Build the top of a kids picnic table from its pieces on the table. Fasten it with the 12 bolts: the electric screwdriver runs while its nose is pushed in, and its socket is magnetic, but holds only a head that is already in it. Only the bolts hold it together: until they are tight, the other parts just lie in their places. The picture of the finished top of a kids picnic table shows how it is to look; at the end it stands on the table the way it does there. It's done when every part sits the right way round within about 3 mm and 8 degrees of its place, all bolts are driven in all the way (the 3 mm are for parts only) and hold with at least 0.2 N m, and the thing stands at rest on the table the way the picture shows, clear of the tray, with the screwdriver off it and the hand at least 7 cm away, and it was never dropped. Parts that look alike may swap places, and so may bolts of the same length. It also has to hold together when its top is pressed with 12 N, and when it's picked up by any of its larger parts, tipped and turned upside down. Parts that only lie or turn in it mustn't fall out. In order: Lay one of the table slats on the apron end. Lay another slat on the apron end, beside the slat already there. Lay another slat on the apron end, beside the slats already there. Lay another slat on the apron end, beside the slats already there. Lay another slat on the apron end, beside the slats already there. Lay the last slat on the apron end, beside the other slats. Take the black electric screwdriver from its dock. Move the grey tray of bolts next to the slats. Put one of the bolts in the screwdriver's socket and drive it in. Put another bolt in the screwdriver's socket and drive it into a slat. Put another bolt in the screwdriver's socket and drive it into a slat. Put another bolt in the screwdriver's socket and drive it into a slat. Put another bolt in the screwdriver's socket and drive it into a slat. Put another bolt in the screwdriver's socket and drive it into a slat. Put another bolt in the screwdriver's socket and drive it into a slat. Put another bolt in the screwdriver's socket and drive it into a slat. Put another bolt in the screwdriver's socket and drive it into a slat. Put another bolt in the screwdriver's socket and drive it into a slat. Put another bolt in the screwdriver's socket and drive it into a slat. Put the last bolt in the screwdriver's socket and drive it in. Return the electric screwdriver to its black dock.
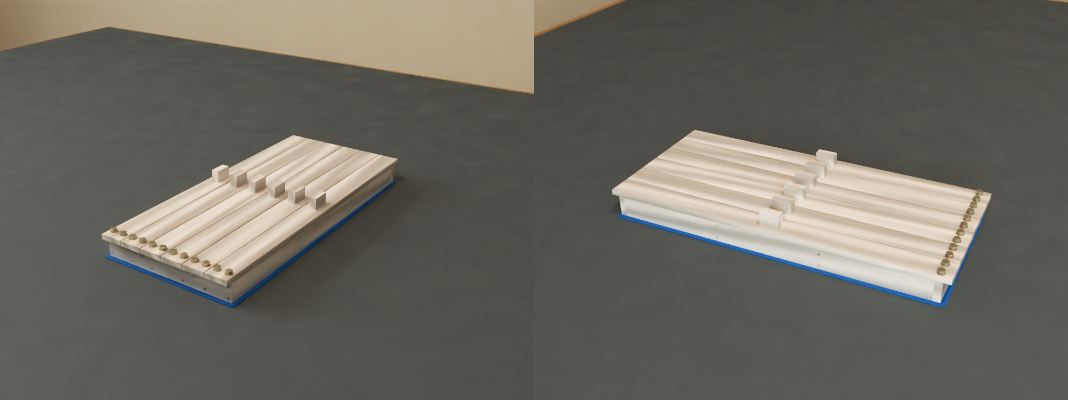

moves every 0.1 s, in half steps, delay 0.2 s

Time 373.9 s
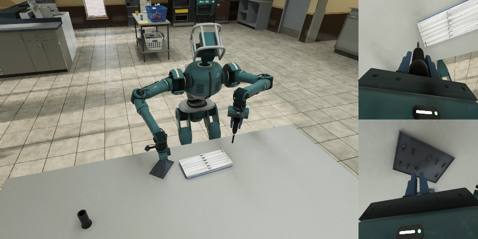C535 R477740479506600507492494599008e435655531 L578688498505600496402506521035e630640553

R477504492500530506500
R491502497499514504500
hold
R500500500500500500500
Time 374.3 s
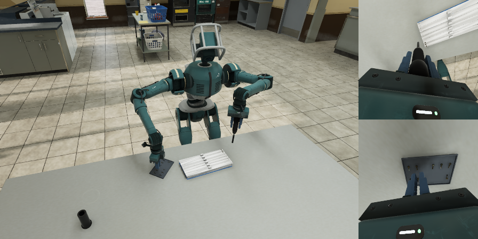C535 R471741474503600505531495595008e435655532 L578688498505600496402506521035e630640553

hold
hold
hold
hold
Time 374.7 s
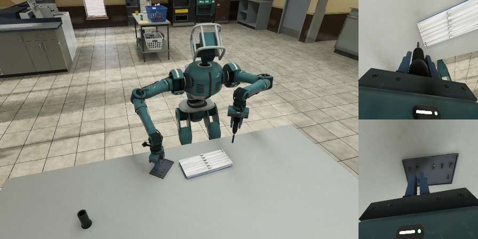C535 R470741474502600505533495594008e435655532 L578688498505600496402506521035e630640553

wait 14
R500504500500502500500
R500512500500504500500
R500524500500506500500
R500530500500506500500
R500528500500504500500
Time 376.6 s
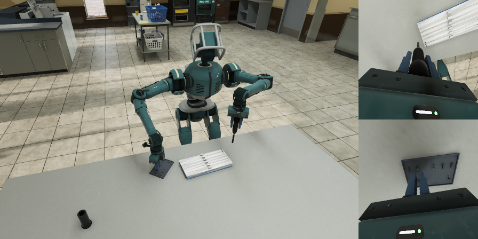C535 R470743474502600505535495594008e435655531 L578688498505600496402506521035e630640553

R500522500
R500516500
R500510500
R500504500
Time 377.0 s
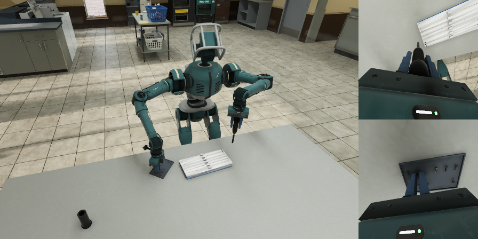C535 R471748473502600505537495593008e437658530 L578688498505600496402506521035e630640552

R500502500
R500502500500500500492
hold
hold
hold
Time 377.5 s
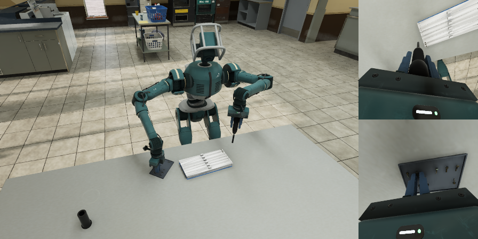C535 R471749473502600505537495593008e437658530 L578688498505600496402506521035e630640552

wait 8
R500500500
R500496500
R500488500
R500478500
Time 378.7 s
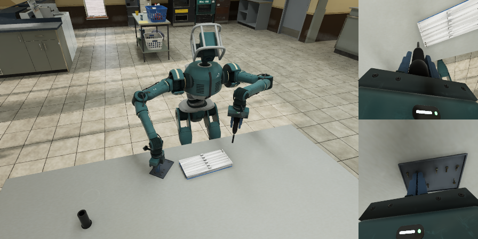C535 R471749473502600505537495593002e437658530 L578688498505600496402506521035e630640553

R509472503500492497500
R518470504501480493500
R536474509502462486500
R553480511501444479500
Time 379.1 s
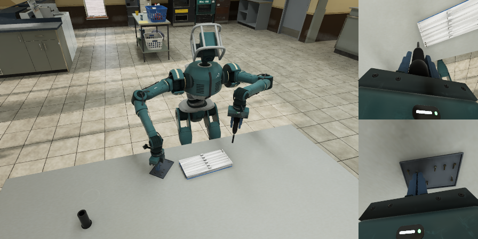C535 R471745474503600505535495593002e436657531 L578688498505600496402506521035e630640553

R567488517499428472500
R575490519496420466500
R580490521491416463500e503510497
R580490521485416461500
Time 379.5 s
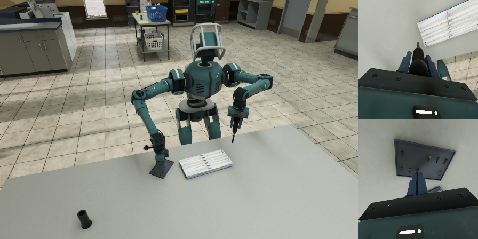C535 R479740478514599509497492600002e435657531 L578688498505600496402506521035e630640553

R578490519479418461500
R578490519475422460500
R578488519471422458500
R578490519468424458500
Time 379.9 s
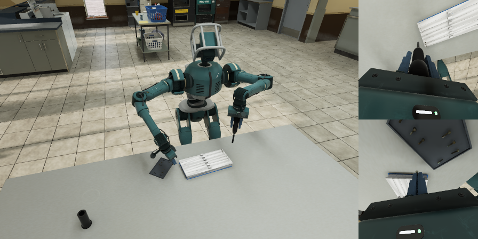C535 R492738484534593514440509579002e436660531 L578688498505600496402506521035e630640553

R578490519462428456500
R577488518459430453500
R577486518455434452500
R577486518451436453500
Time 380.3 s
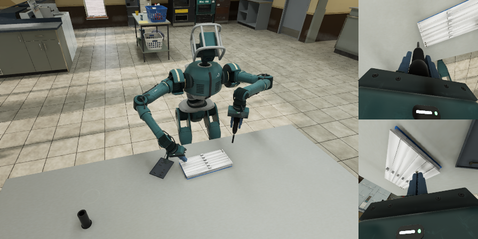C535 R505738487552583518417545531002e438666530 L578688498505600496402506521035e630640553

R577486518446442452500
R577484518445446451500e520536494
R574486518441450449500
R574484518438452449500
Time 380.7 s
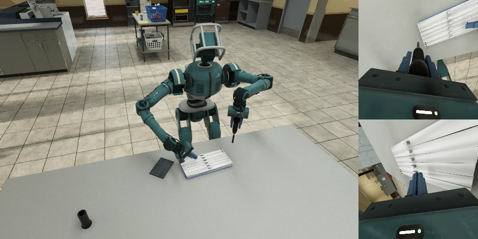C535 R520738487570568520436573474002e441674529 L578688498505600496402506521035e630640553

R574484518435458449500
R574484518432464447500
R574486518432468447500 L494498500
R573486516431472448500 L487500499
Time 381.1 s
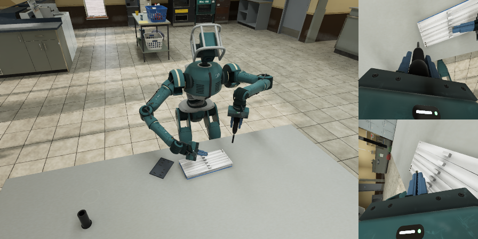C535 R538737487585549521481565427002e446683528 L578688498505600496402506521035e630640553

R571486518436478451500 L480500498
R568490518445484459500 L473502496
R561492517462490473500 L469502498
R551494516478496485500 L469504498
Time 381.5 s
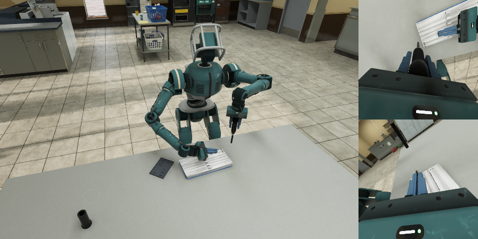C535 R556733487594525522517523404002e455696530 L576688498505600496402506521035e628640552

R539496512490498493500 L474502498
R524498506497500497500 L484500499
R511500503 L492498500
hold
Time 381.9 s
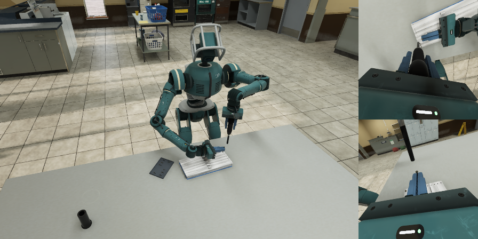C535 R568731490596515523523502403002e462702530 L570689497505600496402506521035e624641550

hold
hold
hold
hold
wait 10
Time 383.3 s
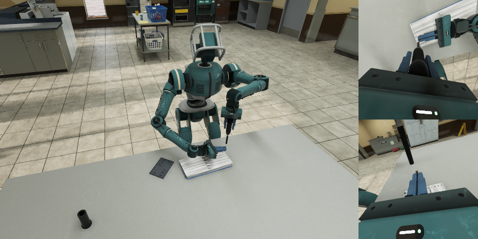C535 R570731490596515523523502403002e463702530 L569689497505600496402506521035e623641549

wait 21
L500500500
L500504497
L498508496
L498512493
L497516492
L497516494
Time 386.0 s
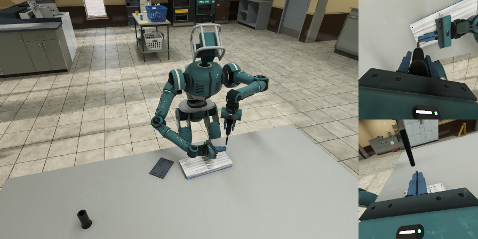C535 R570731490596515523523502403002e463702530 L569690496505600496402506521035e623641549

R500498500 L499514499
L500512500
L500510500
L501512501
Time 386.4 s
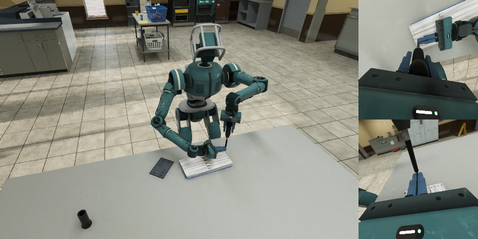C535 R570731490596515523523502403002e463702530 L568694495505600496402506521035e622643549

L500512503
L500514503
L499514501
hold
